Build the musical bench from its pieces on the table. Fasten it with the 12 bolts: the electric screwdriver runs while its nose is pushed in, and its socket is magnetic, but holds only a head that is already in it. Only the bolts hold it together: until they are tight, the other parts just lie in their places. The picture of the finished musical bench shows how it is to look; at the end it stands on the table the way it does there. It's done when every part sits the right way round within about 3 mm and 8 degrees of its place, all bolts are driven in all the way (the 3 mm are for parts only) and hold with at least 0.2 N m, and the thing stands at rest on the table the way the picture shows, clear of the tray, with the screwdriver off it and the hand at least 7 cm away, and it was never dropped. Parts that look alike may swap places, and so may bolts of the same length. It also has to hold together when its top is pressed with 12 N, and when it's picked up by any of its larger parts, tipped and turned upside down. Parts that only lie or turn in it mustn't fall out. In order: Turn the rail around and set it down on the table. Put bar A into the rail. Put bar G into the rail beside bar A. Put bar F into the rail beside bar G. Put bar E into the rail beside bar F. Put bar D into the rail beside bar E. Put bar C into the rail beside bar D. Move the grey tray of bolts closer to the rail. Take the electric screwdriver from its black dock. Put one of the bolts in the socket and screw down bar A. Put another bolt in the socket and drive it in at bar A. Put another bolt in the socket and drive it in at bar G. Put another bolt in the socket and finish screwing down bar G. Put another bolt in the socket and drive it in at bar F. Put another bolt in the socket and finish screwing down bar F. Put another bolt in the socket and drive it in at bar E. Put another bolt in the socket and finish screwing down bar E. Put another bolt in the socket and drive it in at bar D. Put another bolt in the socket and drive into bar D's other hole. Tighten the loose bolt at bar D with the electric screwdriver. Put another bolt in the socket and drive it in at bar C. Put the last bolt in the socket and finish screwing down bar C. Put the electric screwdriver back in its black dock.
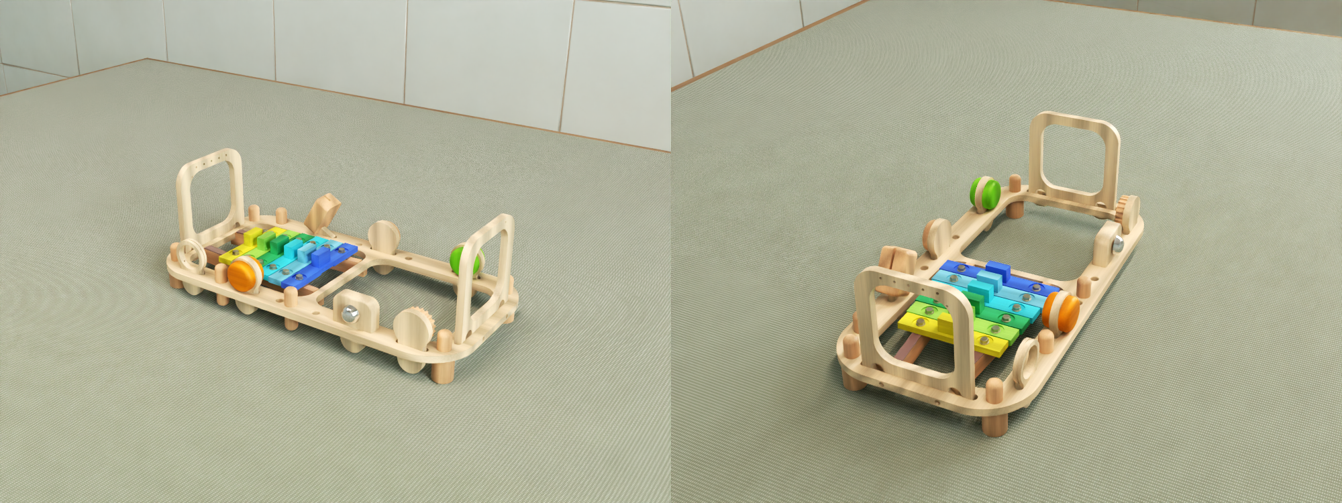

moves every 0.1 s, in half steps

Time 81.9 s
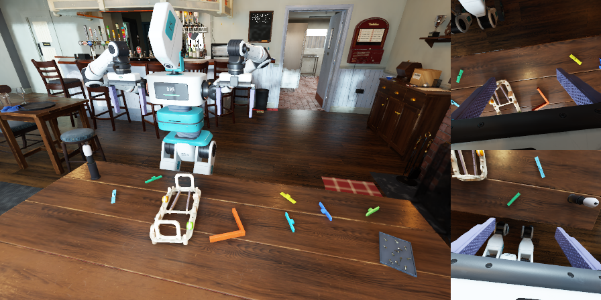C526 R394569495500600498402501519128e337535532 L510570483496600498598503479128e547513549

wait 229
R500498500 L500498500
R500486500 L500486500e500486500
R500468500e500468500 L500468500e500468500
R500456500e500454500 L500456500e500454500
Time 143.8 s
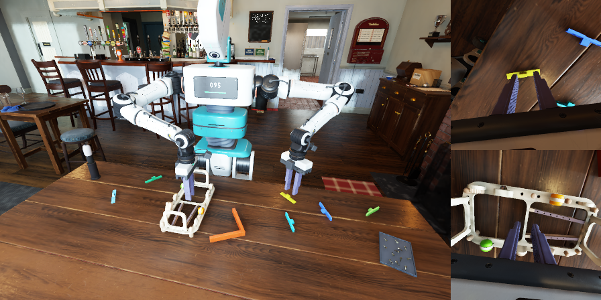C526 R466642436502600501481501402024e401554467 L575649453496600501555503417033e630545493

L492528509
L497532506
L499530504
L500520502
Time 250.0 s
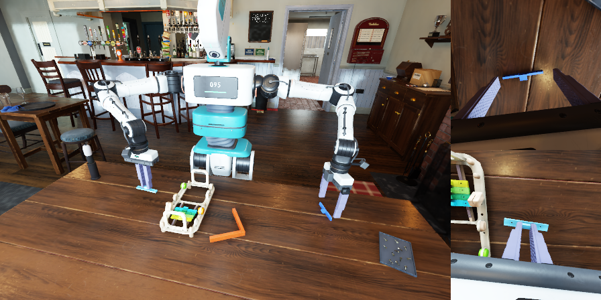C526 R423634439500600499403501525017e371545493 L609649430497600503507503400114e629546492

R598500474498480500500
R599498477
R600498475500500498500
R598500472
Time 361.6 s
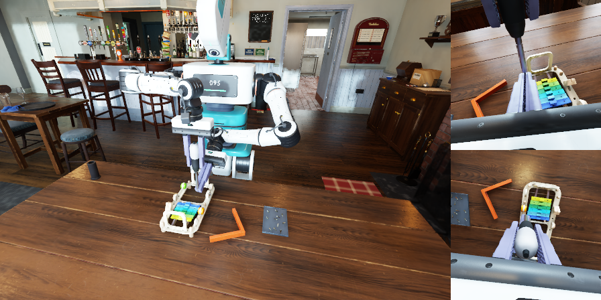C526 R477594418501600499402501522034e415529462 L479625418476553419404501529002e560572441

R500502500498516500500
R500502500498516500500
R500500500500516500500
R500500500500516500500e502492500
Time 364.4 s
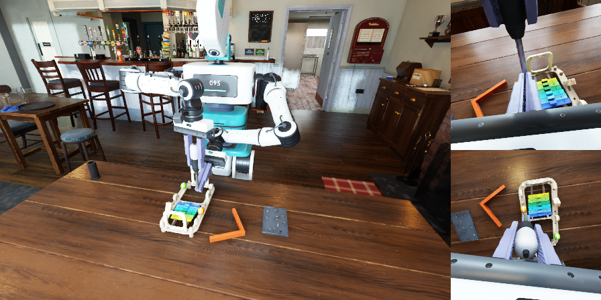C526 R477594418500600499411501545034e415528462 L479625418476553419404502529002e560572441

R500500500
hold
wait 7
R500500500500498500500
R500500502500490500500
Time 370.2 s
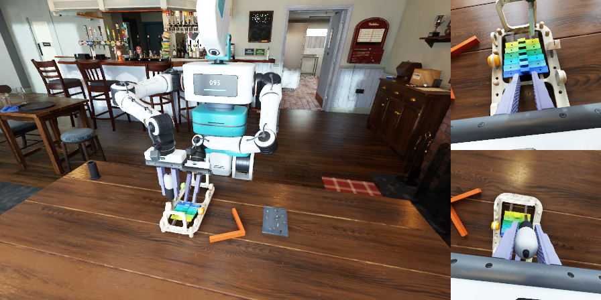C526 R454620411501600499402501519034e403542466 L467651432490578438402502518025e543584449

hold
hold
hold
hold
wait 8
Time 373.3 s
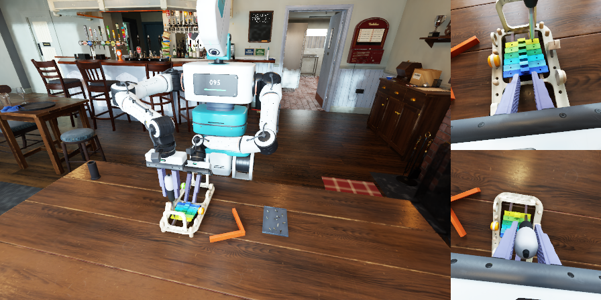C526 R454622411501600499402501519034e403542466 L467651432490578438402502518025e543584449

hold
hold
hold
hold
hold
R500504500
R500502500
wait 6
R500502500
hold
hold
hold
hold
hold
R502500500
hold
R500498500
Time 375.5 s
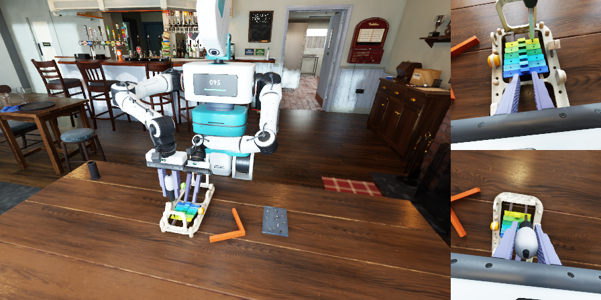C526 R454622411501600498402501519034e403542465 L467651432490578438402502518025e543584449

R501496504
R501496506
hold
R500500500
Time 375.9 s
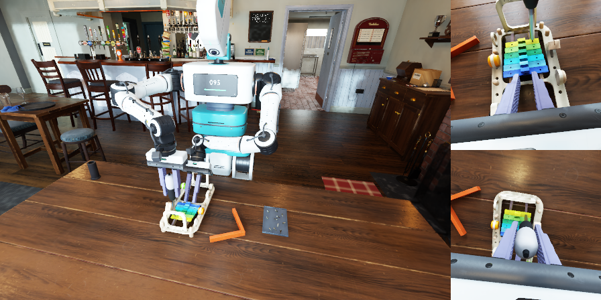C526 R455621412501600499402501519034e402542466 L467651432490578438402502518025e543584449

R500502500
R500502500
R500502500
hold
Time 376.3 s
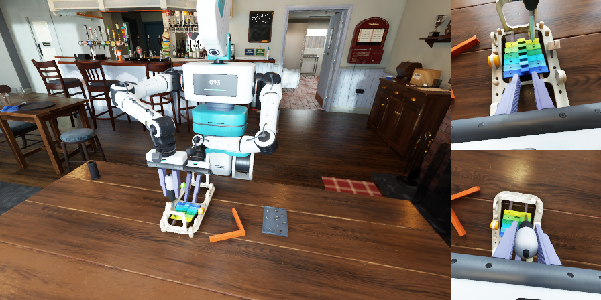C526 R454622412501600499402501519034e402543466 L467651432490578438402502518025e543584449

R500500500
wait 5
R500500498
hold
R500502500
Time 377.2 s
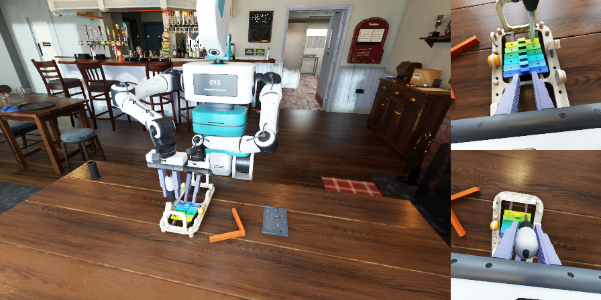C526 R454623412501600499402501519034e402543466 L467651432490578438402502518025e543584449

R500502500
R498502500
R498502500
R500502500
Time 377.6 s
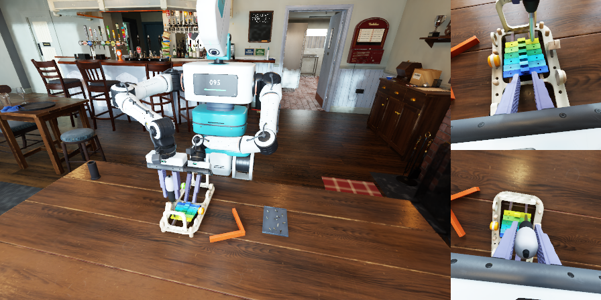C526 R454623412501600499402502519034e402543466 L467651432490578438402502518025e543584449

R500502500
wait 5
R500504500
R500506500
R500508500
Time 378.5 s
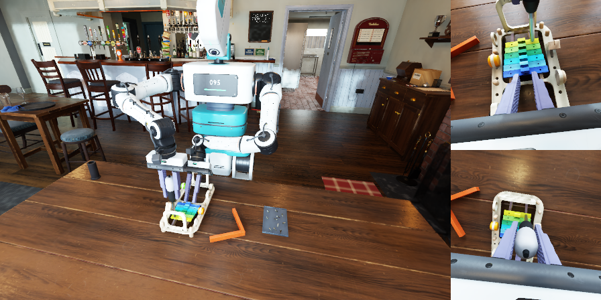C526 R454623412501600499402501519034e402544466 L467651432490578438402502518025e543584449

R500510500
R500510500
R500510500
hold
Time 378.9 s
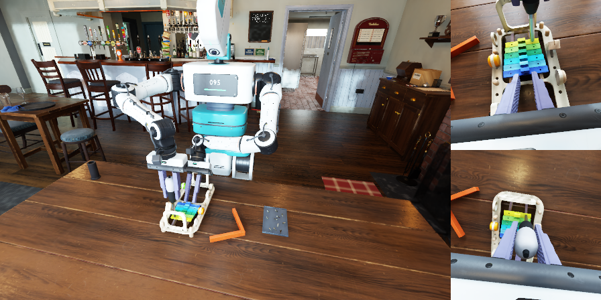C526 R455624412501600499402501519034e403544466 L468651432490578438402502518025e543584449

hold
hold
hold
hold
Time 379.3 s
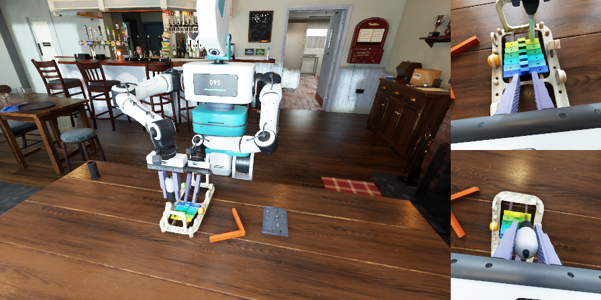C526 R455624412501600499402501519034e403544466 L468651432490578438402502518025e543584449

hold
R500508500
hold
hold
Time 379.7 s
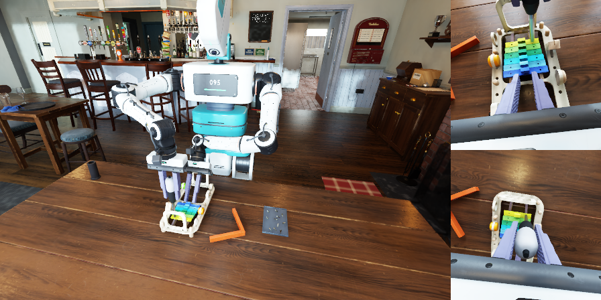C526 R455624412501600499402501519034e403544466 L468651432490578438402502518025e543584449

R500508500
hold
hold
hold
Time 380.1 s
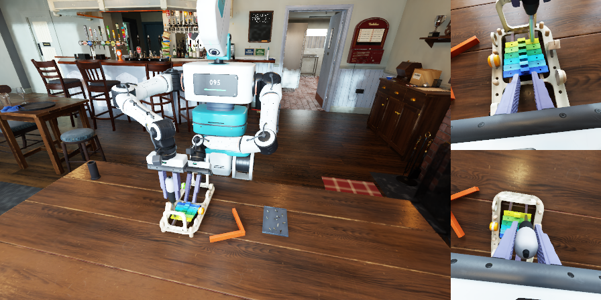C526 R455624412501600499402501519034e403544466 L468651432490578438402502518025e543584449

hold
hold
hold
hold
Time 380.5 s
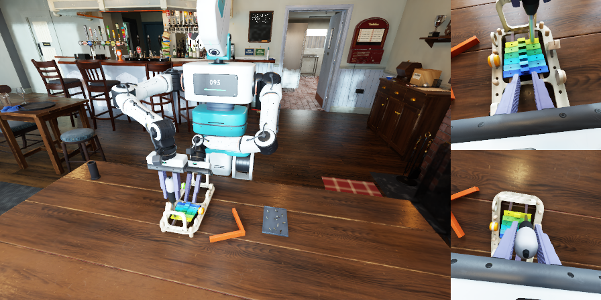C526 R455624412501600499402501519034e403544466 L468651432490578438402502518025e543584449

hold
hold
hold
hold
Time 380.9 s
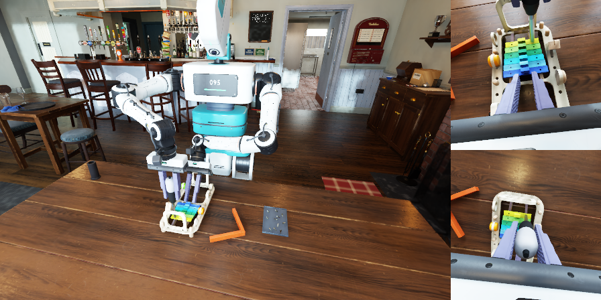C526 R455624412501600499402501519034e403544466 L468651432490578438402502518025e543584449

hold
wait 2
R500508500
hold
hold
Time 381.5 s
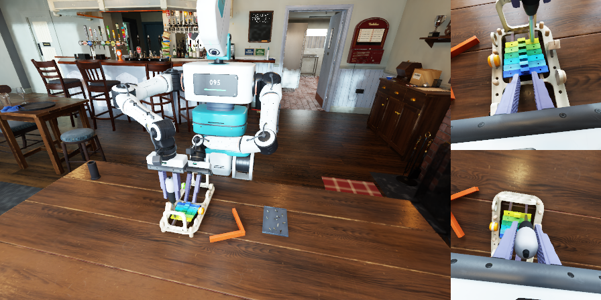C526 R455624412501600499402501519034e403544466 L468651432490578438402502518025e543584449

hold
hold
R498508500
hold
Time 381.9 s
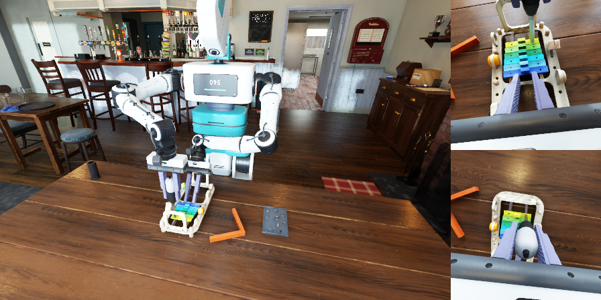C526 R455625412501600499402501519034e403544466 L468651432490578438402502518025e543584449

hold
R500508498
hold
R500508500
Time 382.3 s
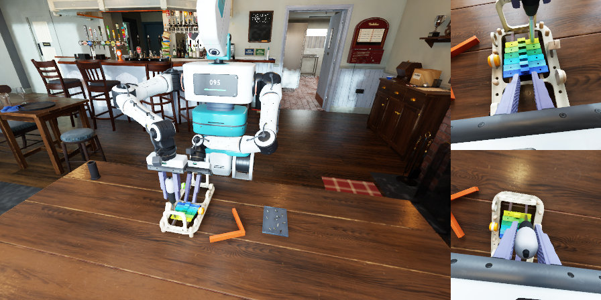C526 R455625412501600499402501519034e403544466 L468651432490578438402502518025e543584449

hold
hold
hold
hold
R498510500
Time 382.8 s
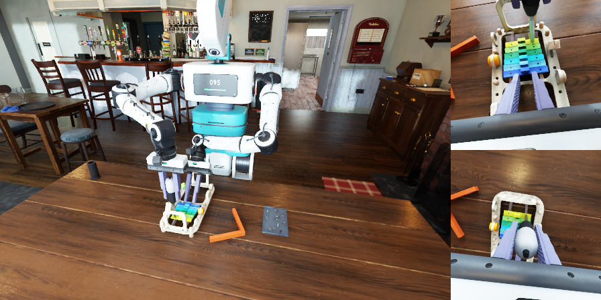C526 R455625412501600499402501519034e403544466 L468651432490578438402502518025e543584449

hold
hold
R500508500
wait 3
R500510500
hold
hold
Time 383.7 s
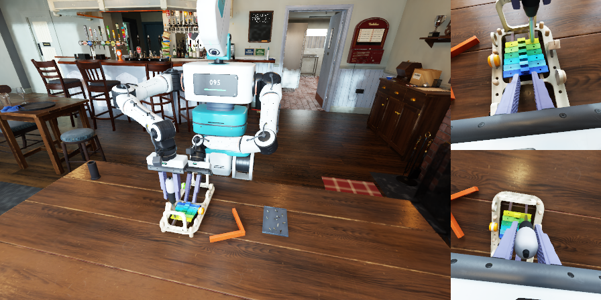C526 R455625412501600499402501519034e403545466 L468651432490578438402502518025e543584449

hold
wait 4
R500506500
R500500500
R500498500
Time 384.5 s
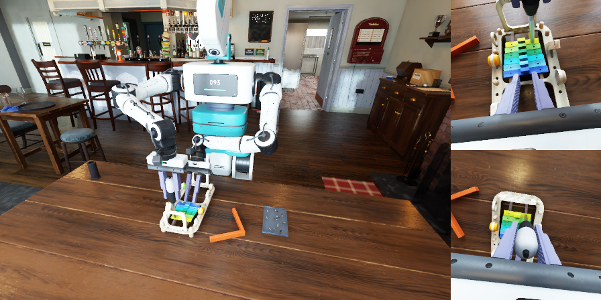C526 R455624412501600499402501519034e403544466 L468651432490578438402502518025e543584449

R500496500
R500492498
R501486496
R499478492
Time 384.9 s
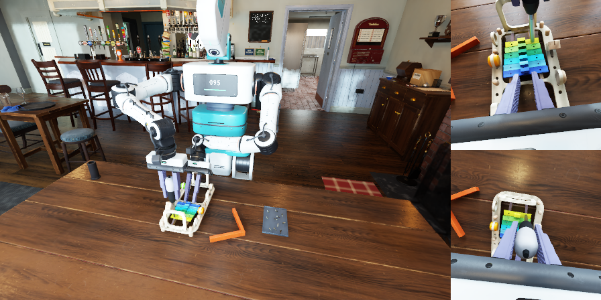C526 R454623411501600499402501519034e403544466 L467650432490578438402502518025e543584449

R500472488
R499482494
hold
hold
hold
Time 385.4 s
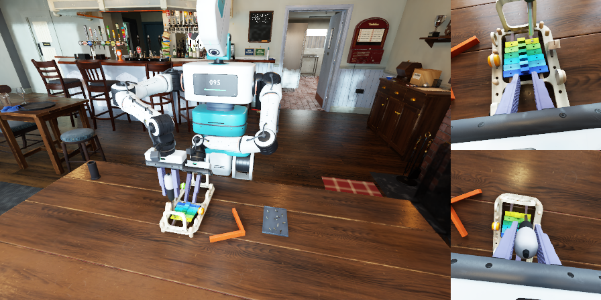C526 R454620410501600499402501519034e403542465 L467651432490578438402502518025e543584449

hold
hold
hold
hold
hold
hold
R500498498
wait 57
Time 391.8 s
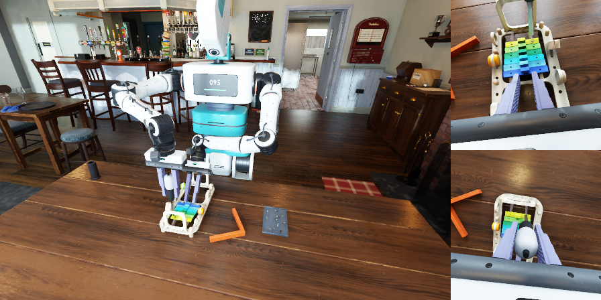C526 R454620410501600499402501519034e403542465 L467651432490578438402502518025e543584449

R500494500 L500498500
R500476500 L502488502
R502456500e498472500 L501476504
R504440501 L505468505
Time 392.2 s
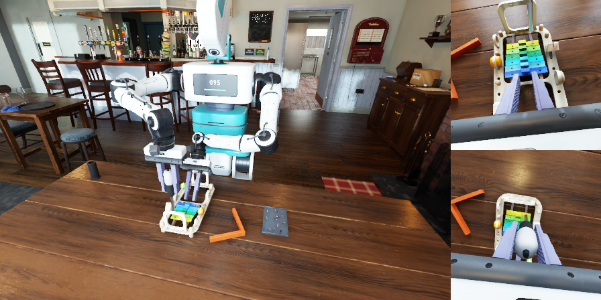C526 R455613410501600498402501519034e403539465 L468647433490578438402502518025e543584449

R508434501 L512462502
R518436501 L525450494
R531440499 L543442487500500498503
R541444497 L567460479
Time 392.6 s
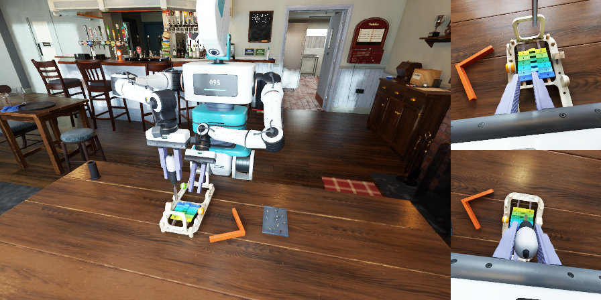C526 R460600410501600499402502519034e405533464 L475636431490578439402502519025e549579445

R549450500 L584480472500500500495
R555456499e542472489 L593492469
R555458499 L597496468501494504490
R547462500 L592500473507474519500
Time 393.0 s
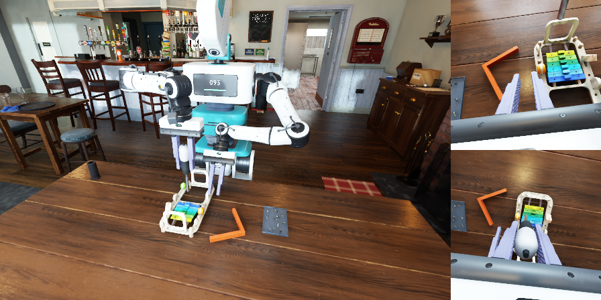C526 R470591410501600499402501519034e415527462 L494634425490579439401500517024e571574444

R538470501 L583500478510452536493
R522484502 L575500479514440547500
R506494499 L569502478515434551500
L565502479517430554500e571498547
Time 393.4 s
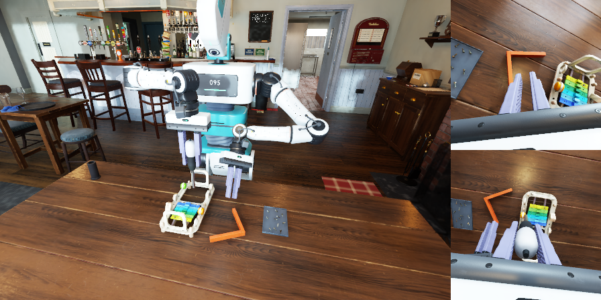C526 R475587410501600499402501519034e419526461 L512635421488582444413464466017e592574454

L558502480517430554497
L556502481517430552507
L556502483518430550500
L555502485518428550500
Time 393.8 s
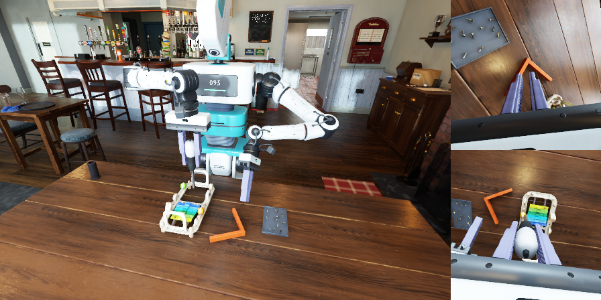C526 R475587410501600499402501519034e419526461 L523636417484584448463446424014e606573464

L553502487518428550497
L553502487516428547507
L555502485518426548500
L558502484518426548500
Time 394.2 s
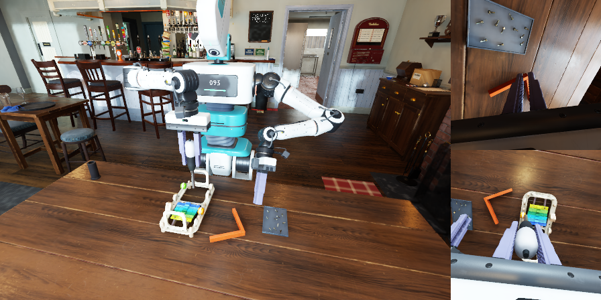C526 R475587410501600499402501519034e419526461 L533636414481584450531457415011e615569473

L558504484518426546500
L558512482519426544500e528470527
L556524481519428544500
R500498500 L547544486517432542500
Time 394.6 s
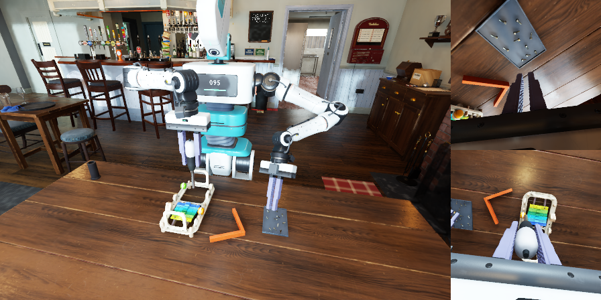C526 R475587410501600499402501519034e419526461 L545639409480585451582487444011e621563479

L536556490514440535503
L526552492508460522500
L517542495505482509495
L509522497502494502500
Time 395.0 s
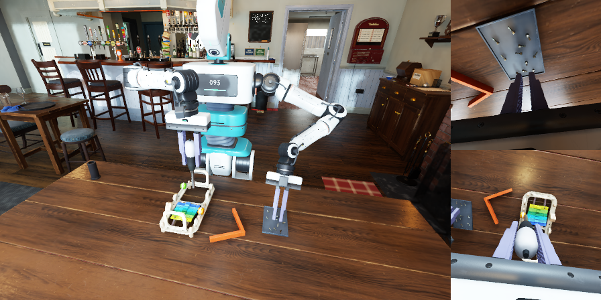C526 R475587410501600499402501519034e419526461 L550649406480585452594503467014e621566482

hold
hold
hold
hold
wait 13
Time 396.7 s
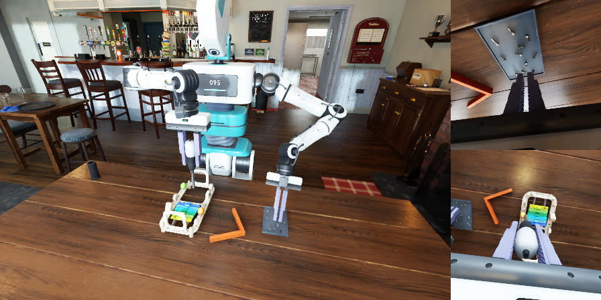C526 R475587410501600499402501519034e419526461 L550649406480585452594503467008e621566482

L502512498
L505526495
L505530495
L503524496
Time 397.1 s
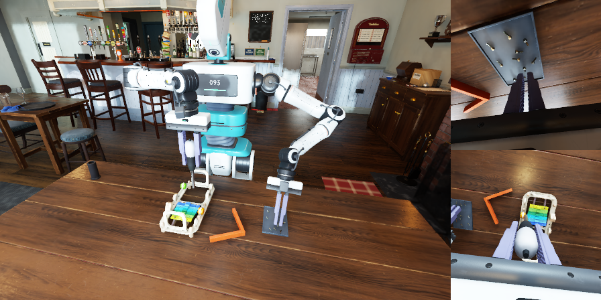C526 R475587409501600499402501519034e419526461 L550654405480585452594503467008e620568482

L500516500
L500508500
L500504500
L500504500
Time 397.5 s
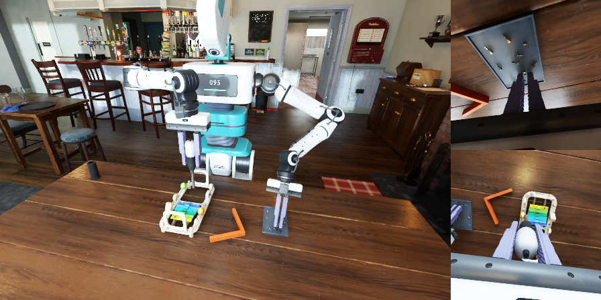C526 R475587410501600499402501519034e419526461 L551656405480585452594503467008e619570482

hold
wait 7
L498502500500502500492
hold
hold
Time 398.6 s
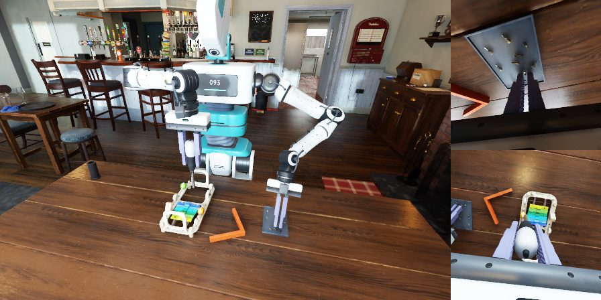C526 R475587410501600499402501519034e419526461 L550656405480585452594503466003e619570482

L500502500
hold
hold
hold
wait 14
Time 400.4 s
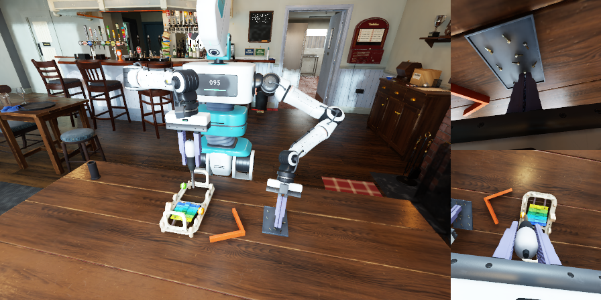C526 R475587410501600499402501519034e419526461 L550656405480585452594503466002e619570482

L494488501
L485466504
L467444504
L446436509
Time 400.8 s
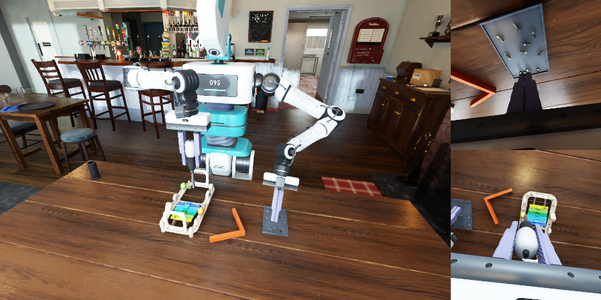C526 R475587410501600499402501519034e419526461 L545647406480585452594503466002e619569481

L427444514
L414458517
L407470518e447546456
L403476520
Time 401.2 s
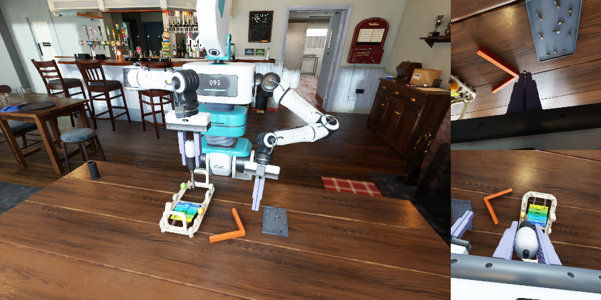C526 R475587410501600499402501519034e419526461 L525638410480585452594503466002e611577473

L401476519
L403476520
L418480516494522489500
L439484512484552473500
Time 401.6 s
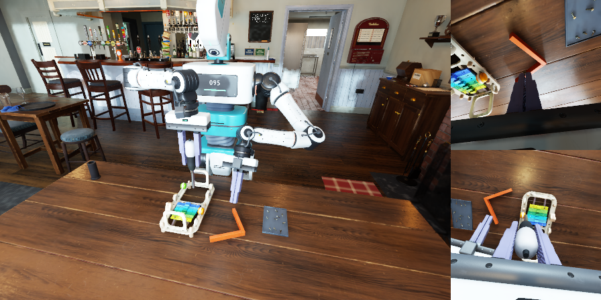C526 R475587410501600499402501519034e419526461 L506634415480585451589495455002e594586464

L456486509478568464500
L466490506477574459500e486472465
L473492503475576455500
L475490502476576453500
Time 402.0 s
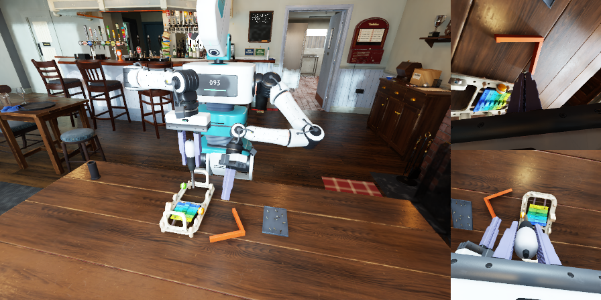C526 R475587410501600499402501519034e419526461 L500633417478582448551464422002e589581456

L477490502476576453500
L479492502474574451500
L479492504472572448500
L477492504472572448500
